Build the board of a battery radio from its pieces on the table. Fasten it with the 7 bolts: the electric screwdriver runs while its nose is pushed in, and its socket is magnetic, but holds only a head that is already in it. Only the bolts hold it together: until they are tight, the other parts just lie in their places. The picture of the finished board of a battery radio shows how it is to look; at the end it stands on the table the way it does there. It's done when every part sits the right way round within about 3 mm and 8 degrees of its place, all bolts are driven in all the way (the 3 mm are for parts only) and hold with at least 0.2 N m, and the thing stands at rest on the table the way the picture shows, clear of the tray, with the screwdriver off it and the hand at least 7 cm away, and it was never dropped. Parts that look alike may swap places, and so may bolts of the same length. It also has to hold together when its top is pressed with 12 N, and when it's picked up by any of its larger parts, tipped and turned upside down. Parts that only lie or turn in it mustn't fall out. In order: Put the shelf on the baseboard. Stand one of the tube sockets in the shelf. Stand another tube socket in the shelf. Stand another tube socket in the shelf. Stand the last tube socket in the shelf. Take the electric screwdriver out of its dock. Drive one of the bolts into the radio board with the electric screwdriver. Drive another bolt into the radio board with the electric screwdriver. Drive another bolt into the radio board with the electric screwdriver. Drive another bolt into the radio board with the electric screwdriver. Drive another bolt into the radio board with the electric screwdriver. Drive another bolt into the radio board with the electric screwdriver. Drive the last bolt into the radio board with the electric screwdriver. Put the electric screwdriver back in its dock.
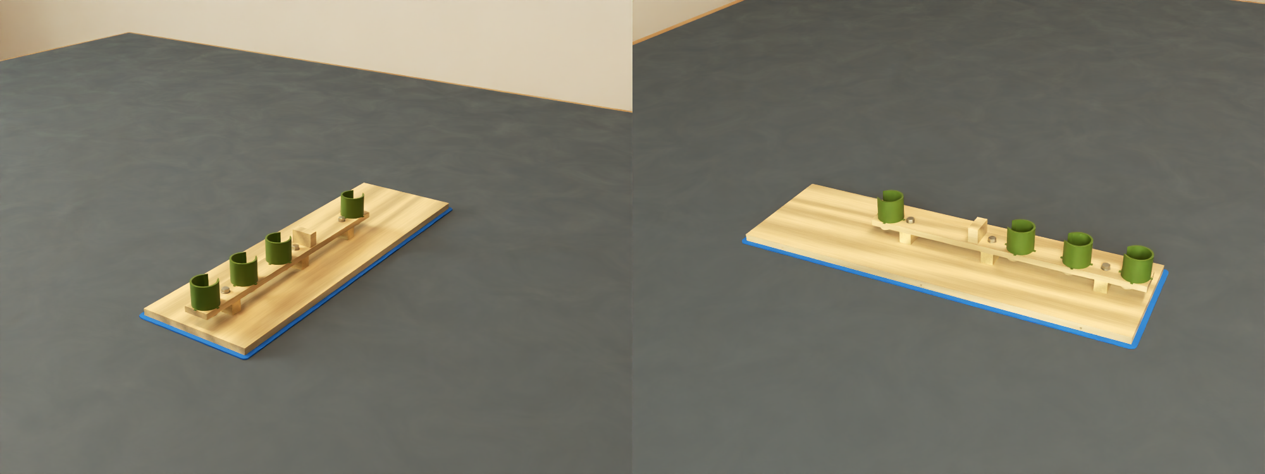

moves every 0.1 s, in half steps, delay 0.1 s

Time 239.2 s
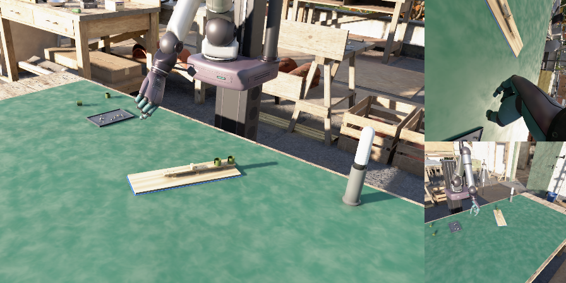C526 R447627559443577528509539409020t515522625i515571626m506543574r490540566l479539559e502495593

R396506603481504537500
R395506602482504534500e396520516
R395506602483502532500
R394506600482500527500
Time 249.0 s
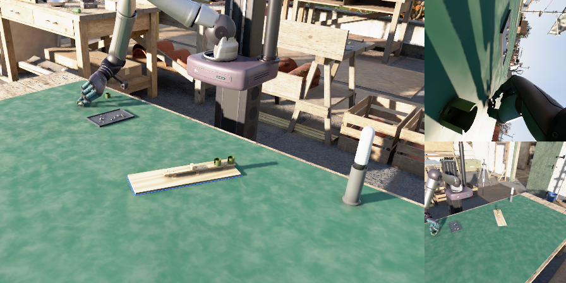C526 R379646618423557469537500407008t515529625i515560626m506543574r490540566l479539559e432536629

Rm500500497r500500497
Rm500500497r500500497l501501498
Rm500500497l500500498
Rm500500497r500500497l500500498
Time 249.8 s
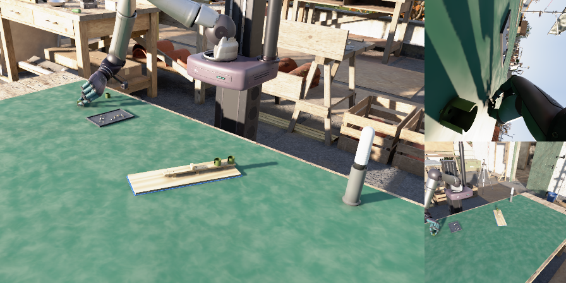C526 R379646618423557469537500407007t515529624i515560626m506544566r490540559l479540553e432536629

Rr500501499
Rr500501499
Rr500501499
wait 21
Rt501507498
hold
hold
Rt500508498i501492497
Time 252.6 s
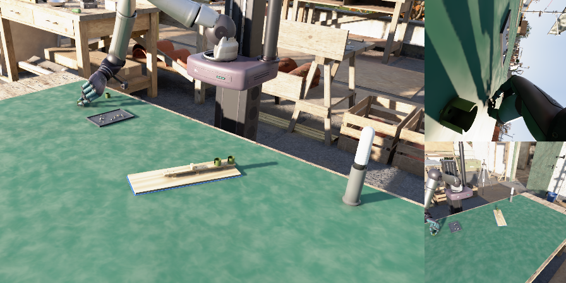C526 R379646618423557469537500407008t515529624i515560626m507545565r490542557l479541552e432536629

hold
hold
hold
hold
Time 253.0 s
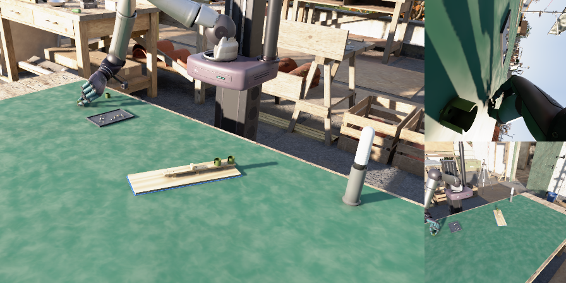C526 R379646618423557469537500407008t515529624i516560626m507545565r490542557l479541552e432536629

hold
hold
hold
Rt501508498
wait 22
R503492501
R504476500
R512462492501498497500
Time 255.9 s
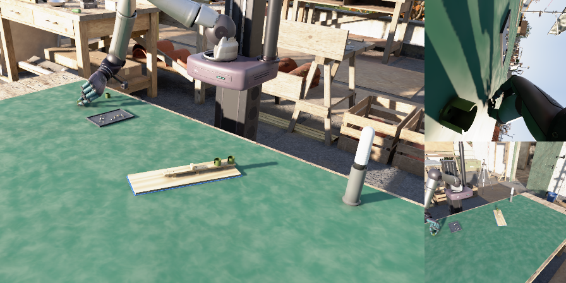C526 R379646618423557469537500407008t515529624i516560626m507545565r490542557l479541552e432536629

R528452476503496492500
R550454456505492484500
R571456436510490477500
R585462420513488473500
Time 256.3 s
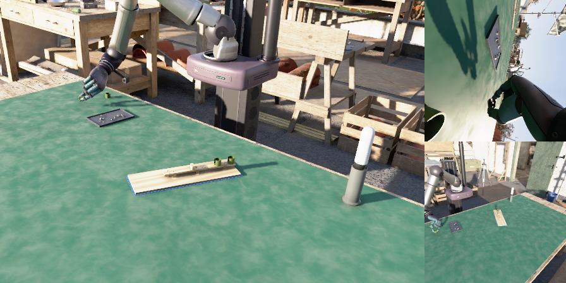C526 R383640614427561469539500408008t515529624i516560626m507545565r490542557l479541552e436530626

R594464411516486469500
R598468407515486468500
R601470403517486467500t501508498
R603474402517486467500
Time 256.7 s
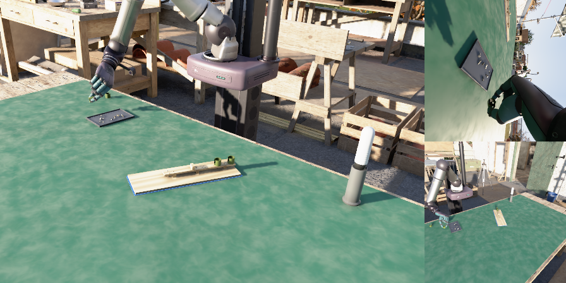C526 R397635601440574469545500411008t515529624i516560626m507545565r490542557l479541552e445519616

R602478400517484468500
R602482400519484468500i501493498
R601484399519484468500
R601486399519486468500
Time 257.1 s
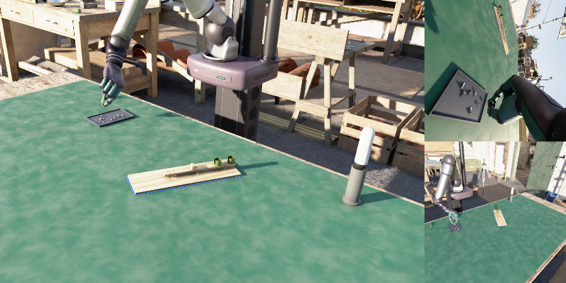C526 R413632585456586473552500415008t515529624i516560626m507545565r490542557l479541552e456510606

R601486399520486469500
R601488399523486470500
R601490399523484470500
R600490397523484470500
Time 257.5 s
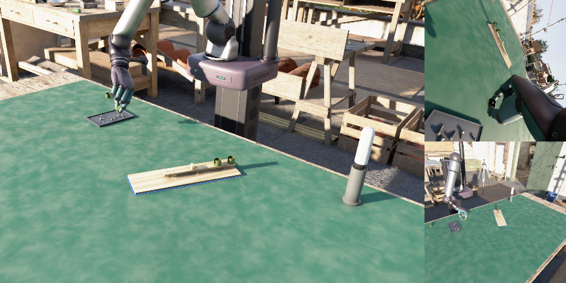C526 R429631570473594480559499419008t515529624i516560626m507545565r490542557l479541552e467506598

R600490397523486470500
R600490397523486470500
R600492397524486472500
R601494399524486472500
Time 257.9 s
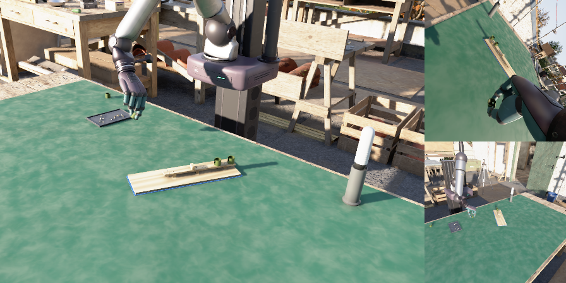C526 R445630554490599490565499424008t515529624i516560626m507545565r490542557l479541552e475505590

R601498399525486474500
R602500398526486473500
R602500396526484473500
R601500394526484473500
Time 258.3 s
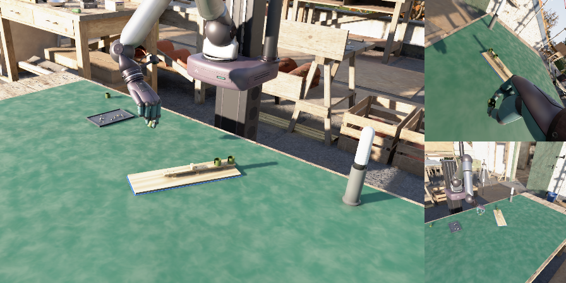C526 R461630538505600504571499429008t515529624i516560626m507545565r490542557l479541552e482508581

R601500394526486476500
R602504396527486475500
R601506399528486476500
R598510402528486476500
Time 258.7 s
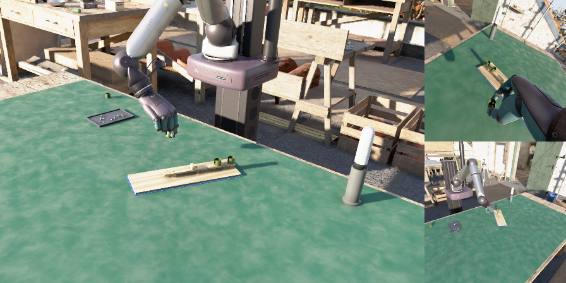C526 R476630522517597519576499435008t515529624i516560626m507545565r490542557l479541552e487516571

R595512406527486479500
R592514412524488481500
R582514419522488482500
R571516432519490485500
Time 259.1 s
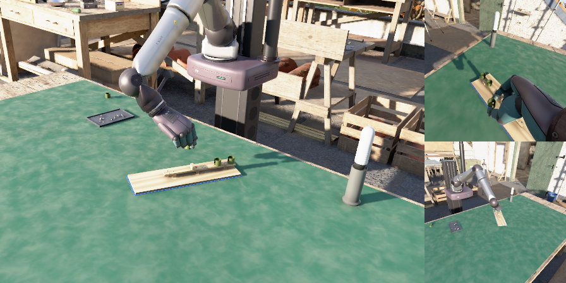C526 R491632508526590534581500441008t515529624i516560626m507545565r490542557l479541552e491528560

R557520446516492487500
R543524462512494492500
R525528478506498495500
R512526492
